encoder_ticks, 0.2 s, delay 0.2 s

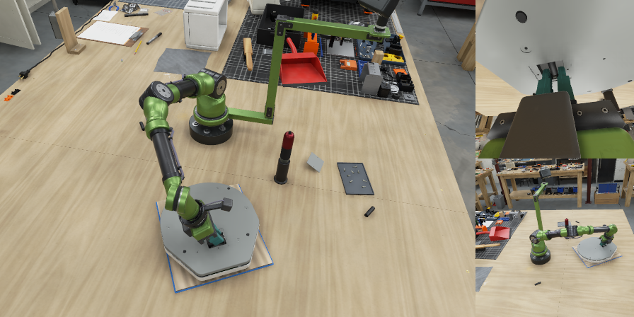R joints 22 66 58 65 -54 89 60, 506 135 62, -19 37 -91, -88 -48 -1, 14. Camera 1027 251 896, -71 -10 -70, -18 98 5
2295,2804,2712,2787,1429,3055,2729,14

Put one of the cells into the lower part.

2427,2748,2724,2865,1451,3049,2738,18
